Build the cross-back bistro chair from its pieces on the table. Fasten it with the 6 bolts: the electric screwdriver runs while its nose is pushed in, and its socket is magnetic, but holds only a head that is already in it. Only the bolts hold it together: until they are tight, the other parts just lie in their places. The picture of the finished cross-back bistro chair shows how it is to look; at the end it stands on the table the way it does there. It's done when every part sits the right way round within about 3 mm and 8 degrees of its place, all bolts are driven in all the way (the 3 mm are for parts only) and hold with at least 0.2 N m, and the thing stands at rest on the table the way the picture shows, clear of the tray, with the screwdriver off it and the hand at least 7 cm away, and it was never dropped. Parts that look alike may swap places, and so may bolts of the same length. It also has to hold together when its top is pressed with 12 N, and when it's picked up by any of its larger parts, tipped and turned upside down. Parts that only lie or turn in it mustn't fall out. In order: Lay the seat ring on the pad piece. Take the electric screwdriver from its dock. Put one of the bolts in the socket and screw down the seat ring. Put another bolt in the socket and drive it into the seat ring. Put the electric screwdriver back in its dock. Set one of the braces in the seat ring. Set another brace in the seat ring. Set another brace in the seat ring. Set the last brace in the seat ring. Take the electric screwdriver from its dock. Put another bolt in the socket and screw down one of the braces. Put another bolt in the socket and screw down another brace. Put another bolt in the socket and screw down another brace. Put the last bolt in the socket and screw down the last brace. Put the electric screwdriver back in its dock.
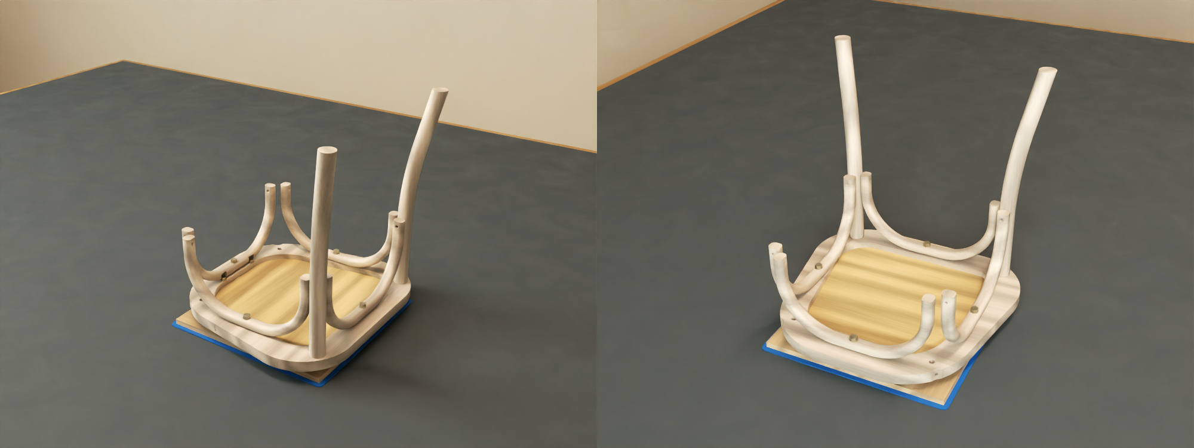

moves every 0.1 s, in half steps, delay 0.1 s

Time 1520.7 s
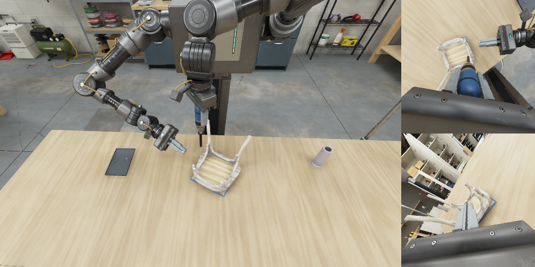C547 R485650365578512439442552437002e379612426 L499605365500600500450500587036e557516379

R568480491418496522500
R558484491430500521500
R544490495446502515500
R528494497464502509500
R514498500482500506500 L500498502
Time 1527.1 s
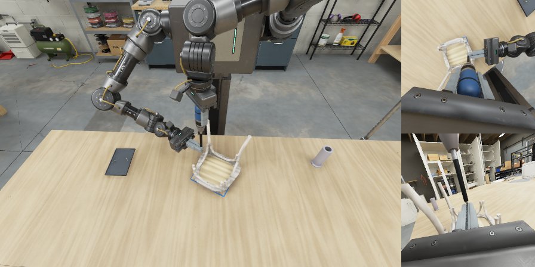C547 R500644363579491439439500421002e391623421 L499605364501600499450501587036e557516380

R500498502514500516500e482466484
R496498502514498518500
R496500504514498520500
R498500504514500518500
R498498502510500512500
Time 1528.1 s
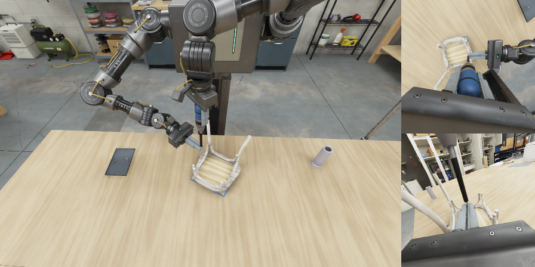C547 R499644364579514440439500421002e386614417 L499605365500600500438500579036e557517379

L500498504500460502500
L500498502502458502500
L500498500502460502500
L498498500502460502500
L498498500502460500500
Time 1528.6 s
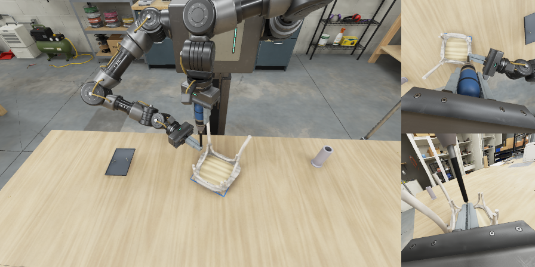C547 R499644364579514440439500421002e386614417 L499605365500600500415500553036e558519377

L498498502500458500500e500504500
L500498502500458500500e498494504
L502498502500460500500e500488508
L502496502500460500500
L500498502500460500500
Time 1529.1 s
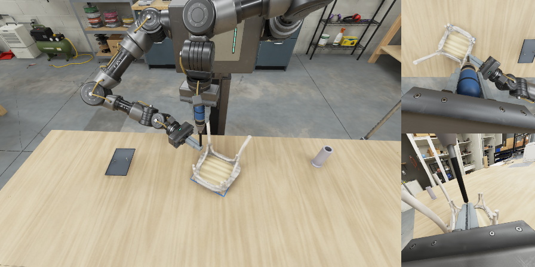C547 R499644364579514440439500421002e386614417 L499605365500600500402500521036e558518378

L498498500500460500500
L498500500500460500500
L500498500500460500500e498494504
L500498502500464500500e496484508
L502498502500484500500
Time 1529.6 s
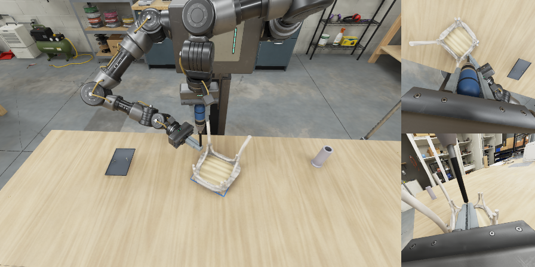C547 R499644364579514440439500421002e386614417 L498605365500600500401500487036e557518378

L502500502500506500500
R500498502 L502500500500522500500
L502498500500526500500
R500496502 L500498500500520500500
hold
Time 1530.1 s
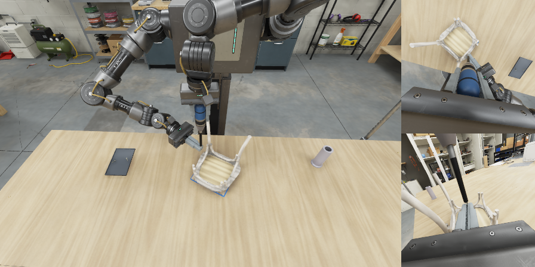C547 R499644364579514440439500421002e386614417 L499605365500600501400500500036e557517378

hold
hold
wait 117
R502502500
R502504500498500498500
R502508500496500496500
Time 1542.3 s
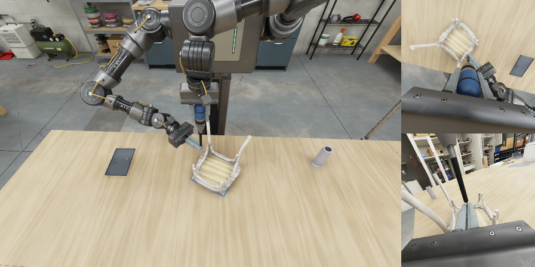C547 R499644364579513440439500421002e386614417 L499605365500600500400500501036e557517378

R500510498492500490500
R500510494488500484500
R500508492484500482500
R502504494484500480500
R502504496486500482500
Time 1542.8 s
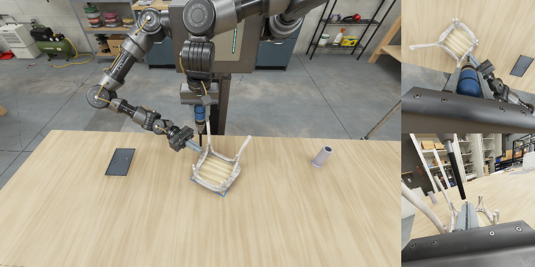C547 R500646363580498440440500420002e390621420 L499605365500600500400500501036e557517378

R500502498490502486500
R500502498492502492500
hold
hold
hold
